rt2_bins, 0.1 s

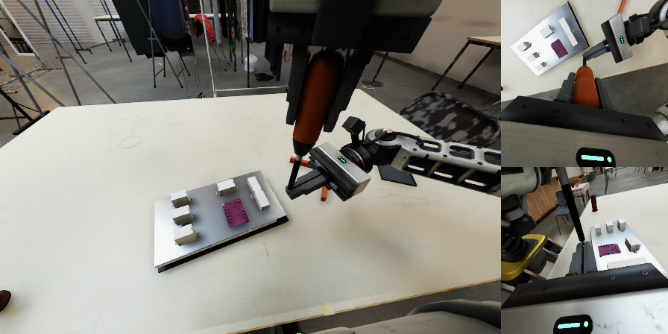R 297 -122 149, -25 95 -21, 97 26 0, 2. L 293 -112 311, 1 0 -100, -48 -88 -1, 34. Base. Head -8 46. Camera 120 -12 415, 69 -10 -72, -15 -99 0

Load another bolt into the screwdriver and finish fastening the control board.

0 128 129 128 128 128 128 255 128 128 128 128 128 128 255 128 128 128 128 128
